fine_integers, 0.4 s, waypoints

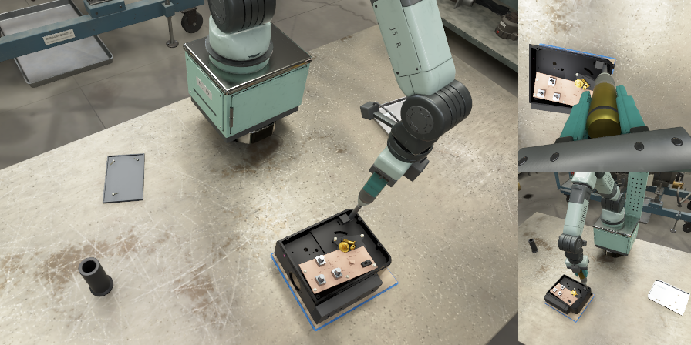R 462 -10 235, -12 4 -99, -26 96 7, 33. Camera 662 -489 829, -46 40 -80, 57 82 8
46162,-991,23539,3995,-29971,-889,3318

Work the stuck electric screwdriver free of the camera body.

45991,-141,23708,4020,-30162,-223,65
